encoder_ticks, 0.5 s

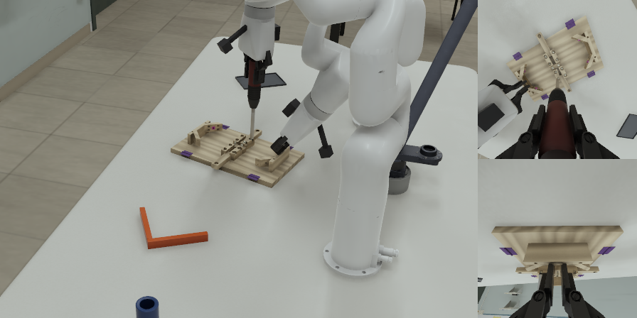R joints 35 7 36 142 -57 47 -47, 280 10 75, 53 -15 -83, 29 96 1, 11. L joints 14 6 39 110 -6 64 100, 374 -57 234, 2 0 -100, 70 -71 1, 34. Camera 65 1464 896, 19 -84 -51, -97 -24 4
2444,2127,2457,3659,1404,2581,1513,11,2210,2117,2489,3303,1985,2780,3183,34

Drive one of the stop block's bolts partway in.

2444,2137,2453,3665,1390,2574,1525,11,2209,2116,2489,3297,1986,2787,3181,0
